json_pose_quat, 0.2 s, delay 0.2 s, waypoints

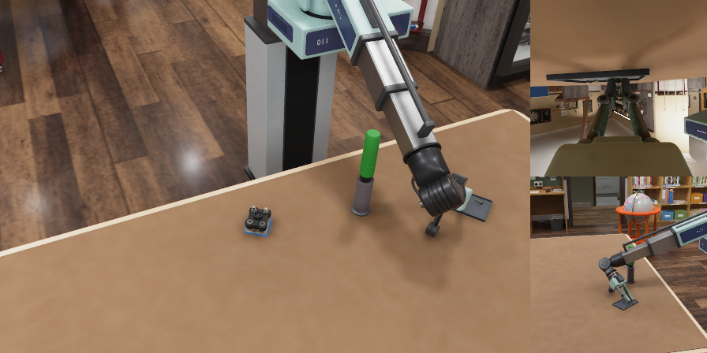R 611 81 22, -40 71 -57, -87 -49 1, 8. Base. Camera 1270 -720 879, -69 30 -66, 40 92 0
{"arm": {"position": [0.611, 0.081, 0.022], "rotation": [0.231, -0.764, 0.450, 0.400], "gripper": 0.008}, "base": [0.000, 0.000, 0.000]}

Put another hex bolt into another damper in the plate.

{"arm": {"position": [0.610, 0.081, 0.033], "gripper": 0.007}, "base": [0.000, -0.001, 0.000]}
